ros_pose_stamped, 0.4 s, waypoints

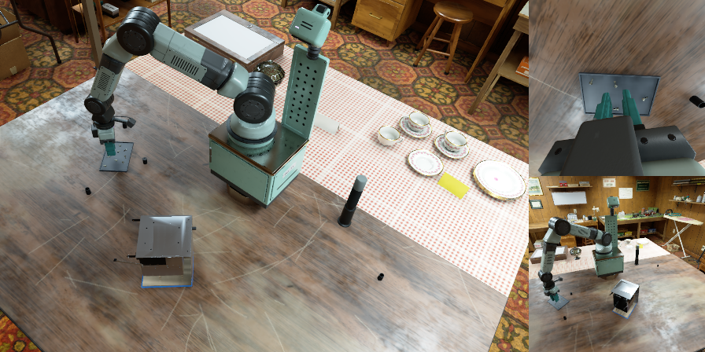R 236 -465 42, 0 0 -100, -62 -79 0, 22. Camera 862 542 1198, -58 -33 -75, -59 80 10
pose: {position: {x: 0.2362, y: -0.4649, z: 0.0419}, orientation: {x: -0.946, y: 0.325, z: 0.002, w: 0.001}}
gripper: {position: 0.0215}

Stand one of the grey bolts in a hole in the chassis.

pose: {position: {x: 0.2367, y: -0.4652, z: 0.0166}, orientation: {x: -0.947, y: 0.320, z: 0.001, w: 0.000}}
gripper: {position: 0.0105}
